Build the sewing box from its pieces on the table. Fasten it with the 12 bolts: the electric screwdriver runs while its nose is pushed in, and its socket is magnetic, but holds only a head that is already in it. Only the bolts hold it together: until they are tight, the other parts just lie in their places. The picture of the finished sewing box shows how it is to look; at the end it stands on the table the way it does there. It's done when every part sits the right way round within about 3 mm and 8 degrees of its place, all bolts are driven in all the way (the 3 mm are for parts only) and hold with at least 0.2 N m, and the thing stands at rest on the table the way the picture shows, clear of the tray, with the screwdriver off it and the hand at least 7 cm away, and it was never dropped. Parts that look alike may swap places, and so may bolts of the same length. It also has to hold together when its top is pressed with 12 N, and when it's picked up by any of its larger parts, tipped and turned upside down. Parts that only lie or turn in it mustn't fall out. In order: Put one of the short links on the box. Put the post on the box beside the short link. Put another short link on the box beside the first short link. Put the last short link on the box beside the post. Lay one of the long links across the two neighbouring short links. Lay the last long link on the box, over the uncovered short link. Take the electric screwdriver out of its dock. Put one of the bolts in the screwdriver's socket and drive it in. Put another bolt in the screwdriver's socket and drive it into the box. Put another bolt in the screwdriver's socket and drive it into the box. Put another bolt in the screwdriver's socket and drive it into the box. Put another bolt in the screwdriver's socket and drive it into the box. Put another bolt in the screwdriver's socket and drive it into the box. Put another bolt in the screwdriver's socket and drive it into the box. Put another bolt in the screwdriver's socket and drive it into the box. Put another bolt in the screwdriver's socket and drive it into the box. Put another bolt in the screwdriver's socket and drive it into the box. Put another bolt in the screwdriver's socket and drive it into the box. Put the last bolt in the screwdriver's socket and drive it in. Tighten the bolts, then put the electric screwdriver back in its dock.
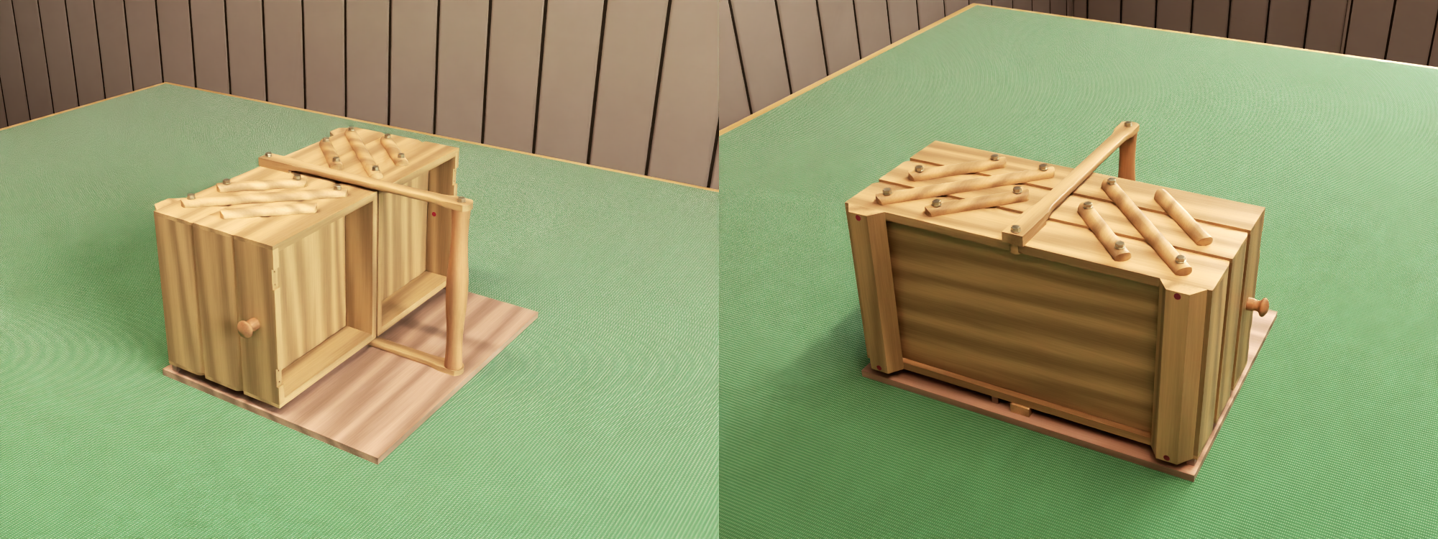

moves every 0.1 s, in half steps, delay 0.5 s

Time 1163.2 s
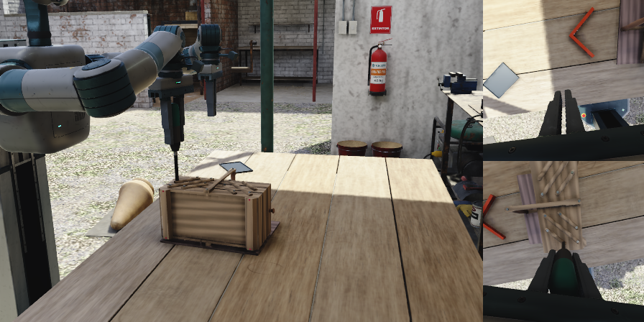C514 R454563582500600501443501418033e428514503 L476563678499600501473501404007e454520756

hold
hold
hold
hold
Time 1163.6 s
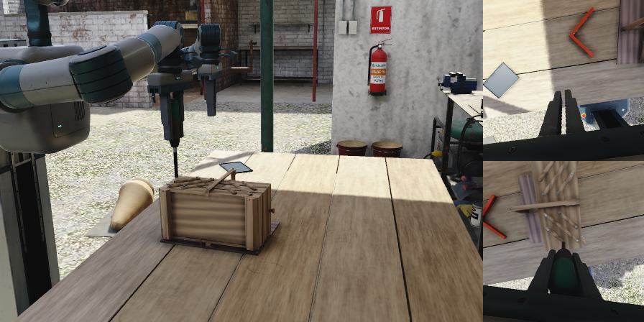C514 R453562582500600500443500418033e427509503 L476563678499600501473501404007e454520756

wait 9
R496500498
R496508498
R497516496
R497518496
R499516497
R496514498
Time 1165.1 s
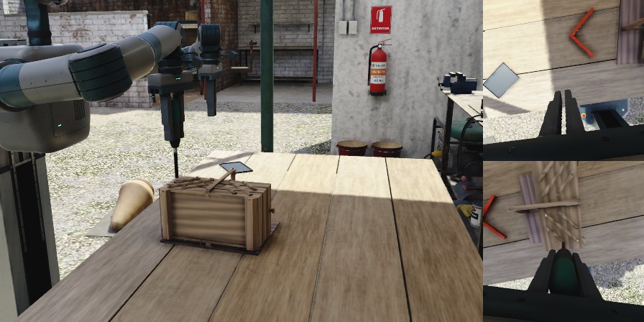C514 R453562582500600501443501418033e427509502 L476563678499600501473501404007e454520756

R498506499
hold
hold
R496506498
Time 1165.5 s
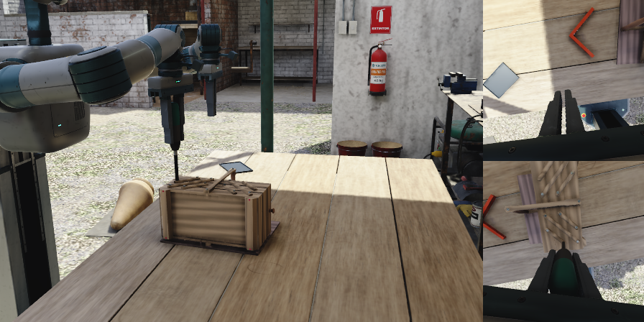C514 R453564582500600501443501418033e427511502 L476563678499600501473501404007e454520756

hold
hold
hold
hold
